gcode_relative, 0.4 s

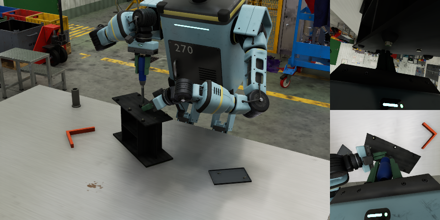R 463 -46 364, 14 2 -99, 10 -99 0, 29. L 459 -34 204, 0 -83 -55, 100 0 0, 2. Base. Camera 1841 858 966, -78 -45 -42, -50 86 1

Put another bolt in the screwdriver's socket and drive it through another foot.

T1 G91 G1 X-1.3 Y-1.3 Z-3.6 A0.0 B-0.1 C-5.3 S0.4
T2 G91 G1 X0.0 Y0.0 Z0.0 A0.0 B0.0 C0.0 S2.8
